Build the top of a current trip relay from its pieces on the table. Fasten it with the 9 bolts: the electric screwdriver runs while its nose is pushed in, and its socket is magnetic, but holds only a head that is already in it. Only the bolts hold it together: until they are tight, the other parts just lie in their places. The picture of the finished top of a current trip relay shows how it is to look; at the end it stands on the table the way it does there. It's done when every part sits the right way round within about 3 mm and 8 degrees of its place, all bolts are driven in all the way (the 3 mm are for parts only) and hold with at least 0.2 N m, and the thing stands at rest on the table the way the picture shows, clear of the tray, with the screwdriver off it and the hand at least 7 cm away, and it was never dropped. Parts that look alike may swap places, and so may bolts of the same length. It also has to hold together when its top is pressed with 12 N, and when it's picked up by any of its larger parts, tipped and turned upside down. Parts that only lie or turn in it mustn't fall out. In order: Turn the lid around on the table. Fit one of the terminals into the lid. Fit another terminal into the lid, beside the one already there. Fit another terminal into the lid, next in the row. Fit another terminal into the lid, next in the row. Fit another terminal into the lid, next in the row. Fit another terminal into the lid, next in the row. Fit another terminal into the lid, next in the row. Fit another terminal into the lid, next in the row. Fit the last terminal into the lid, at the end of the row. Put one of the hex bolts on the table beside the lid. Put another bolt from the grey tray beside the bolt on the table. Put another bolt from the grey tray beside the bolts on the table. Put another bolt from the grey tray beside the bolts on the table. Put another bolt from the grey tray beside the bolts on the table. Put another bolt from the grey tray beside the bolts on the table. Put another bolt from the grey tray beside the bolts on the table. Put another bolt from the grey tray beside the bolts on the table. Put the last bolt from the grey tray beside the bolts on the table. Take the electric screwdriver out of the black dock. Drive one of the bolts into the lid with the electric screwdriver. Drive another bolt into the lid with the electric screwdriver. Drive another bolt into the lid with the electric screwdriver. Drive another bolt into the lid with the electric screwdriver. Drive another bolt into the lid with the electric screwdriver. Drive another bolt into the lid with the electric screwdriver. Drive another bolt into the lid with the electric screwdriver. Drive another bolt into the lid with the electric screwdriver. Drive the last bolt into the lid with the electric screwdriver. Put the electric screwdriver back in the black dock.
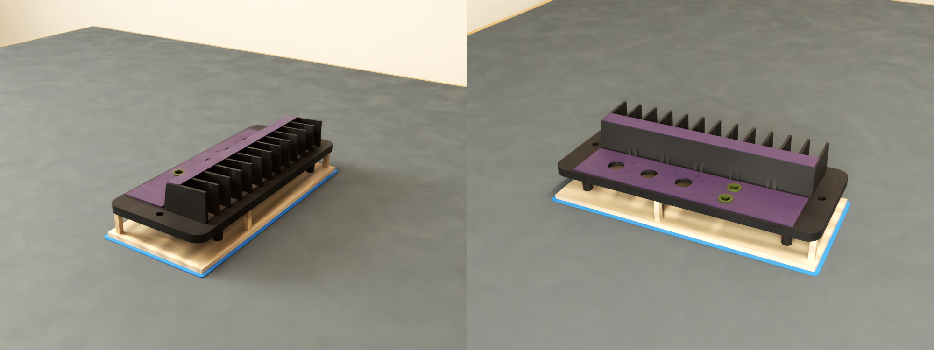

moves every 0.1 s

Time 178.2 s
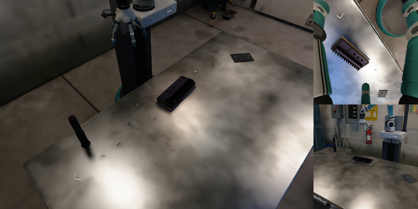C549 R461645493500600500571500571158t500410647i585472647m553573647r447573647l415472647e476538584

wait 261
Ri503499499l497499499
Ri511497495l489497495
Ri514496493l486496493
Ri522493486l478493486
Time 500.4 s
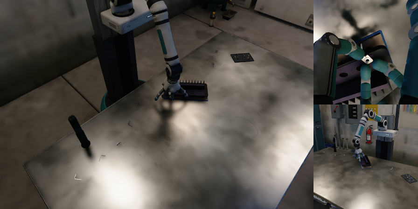C549 R519732471496598522489478597019t500483632i591471644m511515632r490514632l401466639e488588508

R499498501m495494495l506504504
Rt500508494l506504504
Rl504504503
Rl505504503
Rl505504503
R500499502t500507495m496495496r503495496
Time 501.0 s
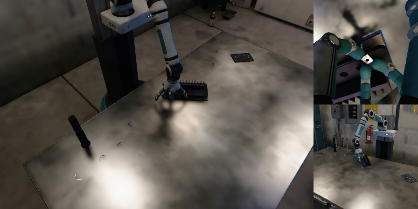C549 R519732471496598522489478597019t500483633i589471645m511515632r490513632l406467642e488588508

R502500501t500506496m496496496r503496497
R503500500498499500500t500505496l504504503
R502500500493499499500m497496497r502497497l504504503
R501499500492499499500m497497497
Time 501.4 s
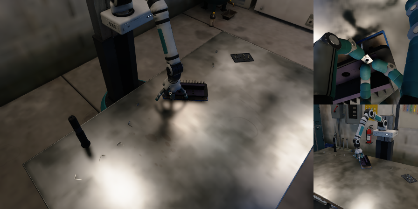C549 R520732471497598518488482598019t500483633i589471645m511515632r490513632l409468644e489587509

R500500500r502497498
Rt500502498m499498499r501498499l500501500
Rt500500501m500499500r501500500l499500499
R499500500499500500500t500499500m501500500r500501500
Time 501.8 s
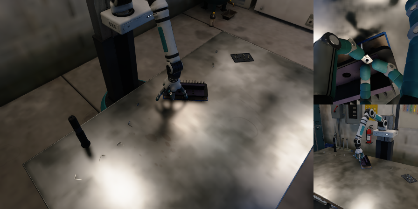C549 R520732470497599514488486598019t500483633i589471645m511515632r490513632l411469645e489586510

Rt500499500m501501500
Rt500498500r499501500
Rt500498500m501502500r498502500
Rt500498500m502502500r498502501
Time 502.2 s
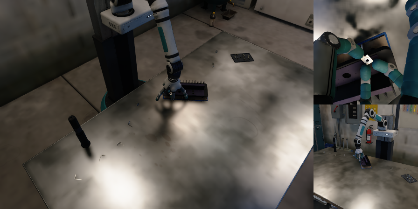C549 R520732470497599513488487598020t500481633i589471645m511515632r490514631l410469644e489586510

Rm502503501r498502501
R499499500t500497500m502503500r497504501
Rt500495500i510497495m503504500r495506501l491498496
Ri515495491m502504500r495507501l487497493
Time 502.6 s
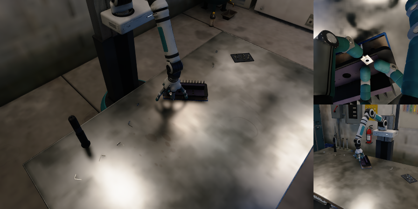C549 R520732470497599513488487598028t500478633i591471644m514518632r487517632l408468643e489586510

Rt500498500i518494488m501502501r496506501l487497492
R499499500m500500501l488497491
R499498500i510496492r499503501l489497491
R500496501r500502501
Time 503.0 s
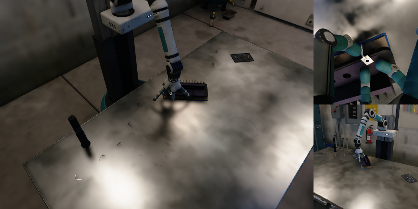C549 R520732470497599513488486598035t500476633i607466634m515520633r483522632l395465635e489586510

R501494502i504498496r501501501l495499496
R501492501r501500501l497500498
R501491501i501500499r501498500
R502491501r501497500
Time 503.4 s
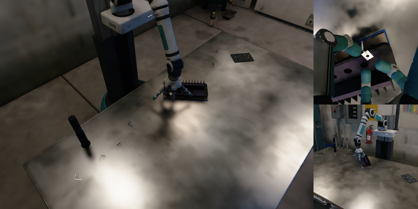C549 R521729470497599513488487598035t500476633i612463630m515520633r484523634l387463629e489584511

R503491501r501497499
R502493501
hold
hold
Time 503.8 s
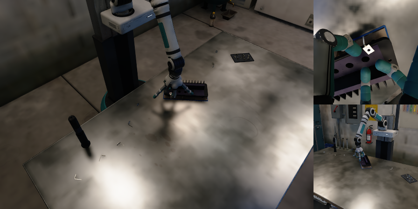C549 R522727471497599513488487598033t500476633i612463629m515520633r485520633l387464629e489583512

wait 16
Rt500501500m499499500r501499500
R498502500t500502499m499498499r501499499
R497505499t500504497i496501504m497497498r503497498l503501502
R496508499t500501500i501500500m499499500r501499500l500499500
R495509499l499500499
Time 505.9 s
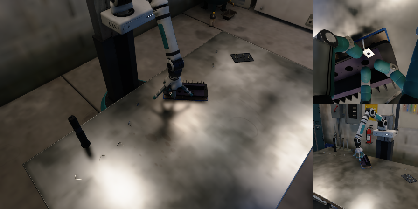C549 R521729470497599513488487598027t500479631i611464631m513518632r487518631l389464631e489584511

R496508500m501501501l498499498
R497507501
R498505501
hold
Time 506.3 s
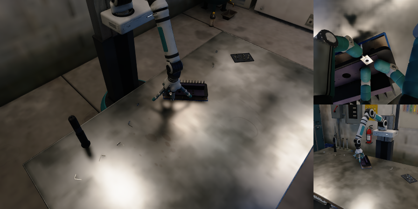C549 R520732470497599513488486598029t500478633i612464630m513518632r487518632l387463629e489586510

R499501500
Rt500502500m499499501r501499501
Rt500505500m497496501r502497501
Rt500505500
Rt500505500r502497501
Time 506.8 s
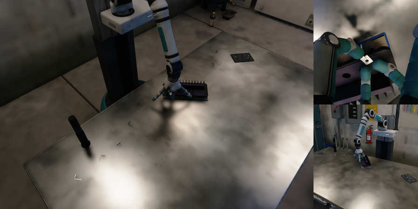C549 R520732470497599513488486598021t500482633i612464631m511515632r489516632l387463629e489586510

R499501500500500500500t500504500m497496501r503497501
Rt500501499m500499500r500499500
Rt500503497i499500500m498498498r501499499l503501503
Ri498500502m499498498l505502505
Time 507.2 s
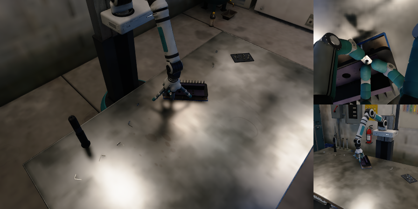C549 R520732470497599514488486598018t500483632i610464632m510514632r490514631l388464630e489587510

Rt500504497i498501502m498497498r501498499l506502505
Rt500504498i499500501m498497499
hold
Rl504501503
Ri499500501
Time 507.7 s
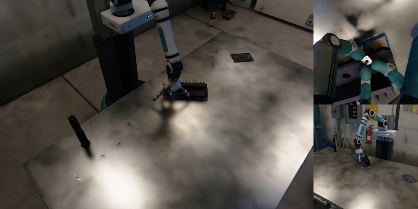C549 R520732470497599513488486598018t500484633i608465633m510515632r490514631l395466635e489587510

R499501501503500500500
R499501500505500500500
R499501500506500500500
R499501500505500501500m499496498r502498499
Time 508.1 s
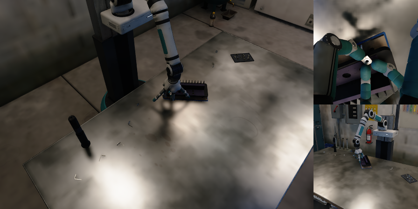C549 R520732470497598520488480597018t500484632i608465634m510515632r490514632l397466637e489589509

R499501501504500501500
R499501501
R499500500
R499499500m498496498
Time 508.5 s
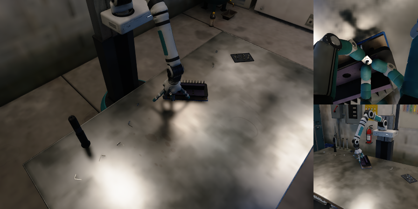C549 R520732470496597522488477597018t500484632i608465634m510515632r490514632l397466637e489590508

hold
R499498501
hold
Rt500503498
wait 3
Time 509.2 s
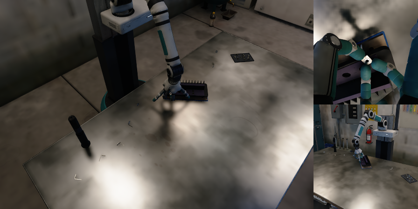C549 R520732470496597523488477597018t500484633i608465634m510514632r490514632l397466637e489590508

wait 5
Rm498496497
hold
hold
hold
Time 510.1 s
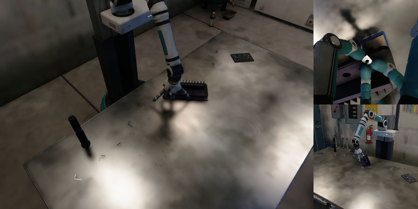C549 R520732470496597523488477597018t500484633i608465634m510514632r490514632l397466637e489590508

hold
hold
hold
hold
hold
hold
Rt500503498
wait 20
R499498500
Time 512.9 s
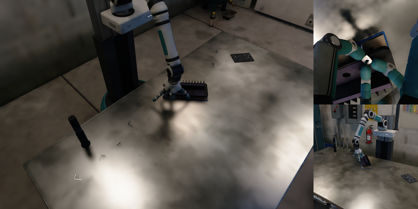C549 R520732470496597523488477597018t500484633i608465634m510514632r490514632l397466637e489590508

R499495500
R499490499
R500484498
R503477499499501500500
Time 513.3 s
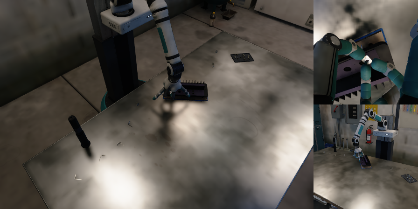C549 R520728469496597522488477597018t500484633i608465634m510514632r490514632l397466637e488587509

R508470503497501500500
R516469508493502500500
R523473513490503500500
R532481515488504500500
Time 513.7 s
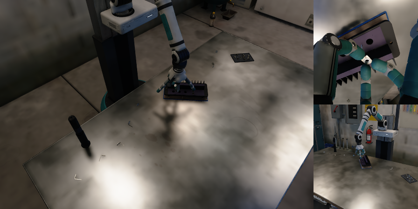C549 R528716473497599511492489599018t500484633i608465634m510514632r490514632l397466637e489577517

R539488514487505500500
R544492513487505500500
R545494514488504500500
R544496515488504499500
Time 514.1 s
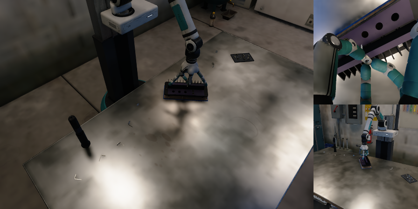C549 R545713478497600495498505600018t500484633i608465634m510514632r490514632l397466637e497574527

R542498517488504499500
R535501521488504499500
R527504526488504499500
R516509527489504500500
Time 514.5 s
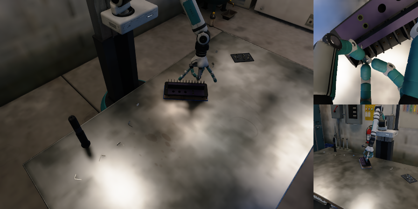C549 R561714488497597475504525597018t500484633i608465634m510514632r490514632l397466637e506575537

R508514525492503500500
R502517516495502499500
R499517507
R498512501
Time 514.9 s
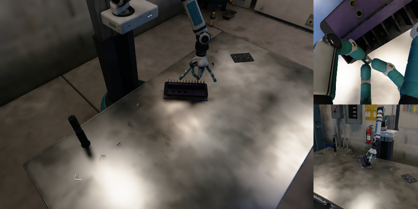C549 R562721493497595469507531595018t500484633i608465634m510514632r490514632l397466637e511578541

R497507500r501498499
R497503500
hold
R499499500499500500500
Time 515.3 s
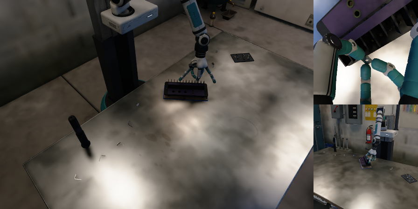C549 R562723493497595469507531595018t500484633i608465634m510514632r490514632l397466637e511580540

hold
R499499500
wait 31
Rm498497498
hold
hold
hold
hold
hold
hold
hold
hold
hold
hold
Rr501498498
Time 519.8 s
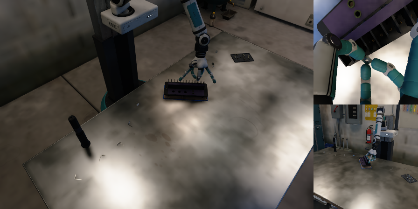C549 R562723493497595469507532595018t500484633i608465634m510514632r490514632l397466637e512580540

hold
hold
hold
hold
hold
hold
hold
hold
hold
hold
Rr501499499
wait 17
Rt500504497
hold
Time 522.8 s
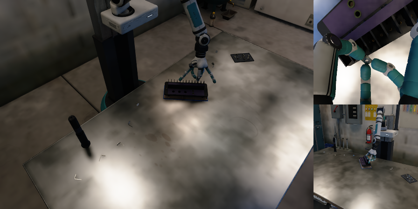C549 R562723493497595469507532595018t500484633i608465634m510514632r490514632l397466637e512580540

hold
hold
Rr502499499
hold
hold
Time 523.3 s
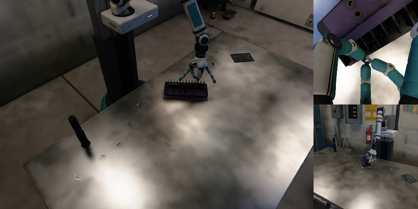C549 R562723493497595469507532595018t500484633i608465634m510514632r490514632l397466637e512580540

Rm498496498
hold
hold
hold
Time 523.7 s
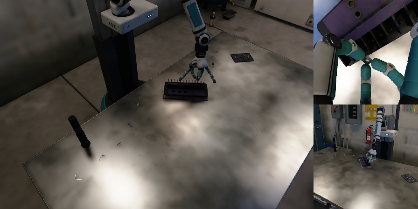C549 R562723493497595469507532595018t500484633i608465634m510514632r490514632l397466637e512580540

hold
Rt500503498
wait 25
Rm498496497
hold
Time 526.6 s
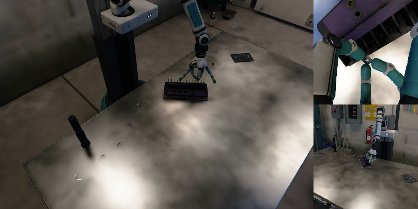C549 R562723493497595469507532595018t500484633i608465634m510514632r490514632l397466637e512580540

hold
hold
Rr501499499
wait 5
R498499499
R498500498498501500500
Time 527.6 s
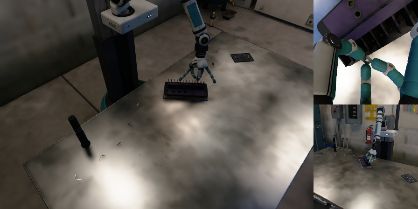C549 R562723493497595469507532595018t500484633i608465634m510514632r490514632l397466637e512580540

R498502498497501500500
R498503499
R498503499
R498504499
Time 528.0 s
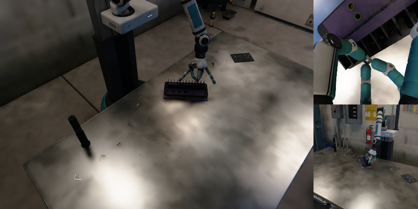C549 R562724492496594466507534594018t500484633i608465634m510514632r490514632l397466637e512581540

R498504499
R498503499
R499501499
R498501499
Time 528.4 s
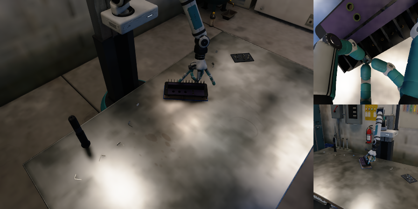C549 R561726492496594466507534594018t500484633i608465634m510514632r490514632l397466637e513582540

R498501500
R498501500
Rm497496497
hold
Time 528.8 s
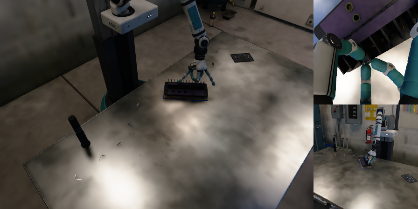C549 R561726492496594466507534594018t500484633i608465634m510514632r490514632l397466637e513583540

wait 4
Rm498497498
R499499501
Ri499501501l501501501
R499500500l502501501
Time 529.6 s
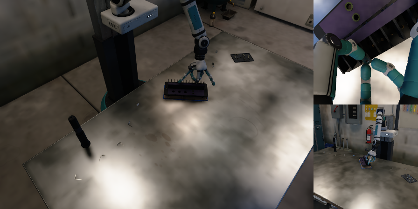C549 R561726492496594466507534594018t500484633i608465634m510514632r490514632l397466637e513583540

Ri498501501l503501502
R499501500500502500500i498500501l503501502
R499501501500505500500i498500501
R498501501500506500500i495502504l502501501
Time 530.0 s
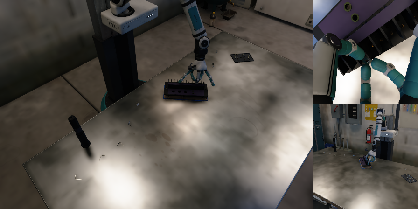C549 R561727492495594466510534593018t500484633i605465635m510514632r490514632l400468639e514583540

R498500501500505500500i494503504l502501501
R498500500500503499500m498496497
Rl501500501
R498499500500498500500i494503504l501500501
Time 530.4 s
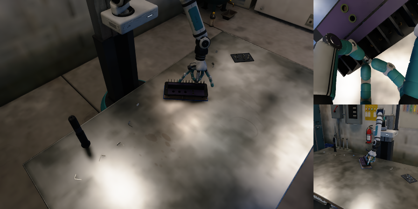C549 R561727492494594466515534593018t500484633i604465636m510514633r490514632l402468640e514584540

R499499500500494500500i495503504
R499500499500492499500
R500500499500492499500i495502504l501500500
R500500498501492499500i493501504
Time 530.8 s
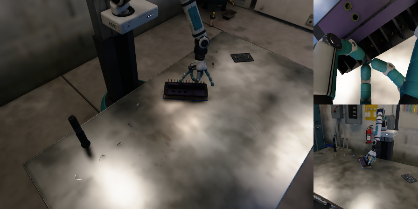C549 R561727492495594466507535594018t500484633i604468636m510514632r490514632l403469641e514583540

R500501498501492498500l501500500
R499500499500495498500i493501504
Ri494501504
R500500500500502499500i495501503
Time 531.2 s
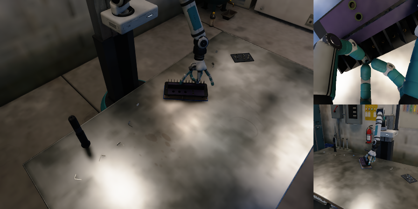C549 R561727492498594466500534594018t500484633i603467637m510514632r490514632l404469641e513583539

R499500500501505499500
R499500501501506498500i495502503
R498500501500506498500i496503503
Rm498497498
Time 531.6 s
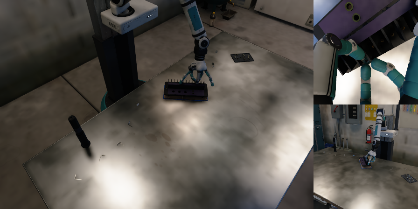C549 R561727492496594466507534594017t500484633i601464637m510514632r490514632l404469641e513583540

hold
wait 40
Ri498504502
R499500499t500502499i499502501m499499499
R498499497499500499500t500499500i500500501m500501500r500501500
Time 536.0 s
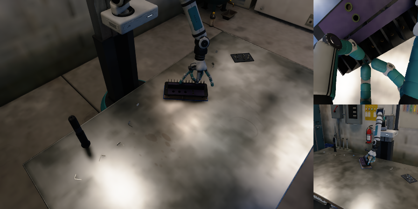C549 R561727492495594466507534594018t500484633i601464637m510514632r490514632l404469641e513583540

R498499497495500499500i499500500
R498499498491500500500i499500500m501501500r499501500
R498499500489500500500t500498500i499500500m501501500r499501500
R499499500487500501500t500499500r499500500
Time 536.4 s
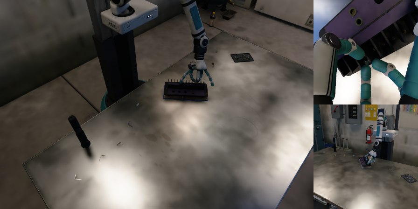C549 R561727491495589454507546588021t500482633i600464638m511515632r489515632l404469641e515584542

R499498499489500500500t500496500m502503500r498503500
R499496496493500500500t500496500i504500498m501502500l494498497
R498495494497500500500t500496500m502503500r497503500
R498496494t500494500i507500495m503505500r494504500l491497494
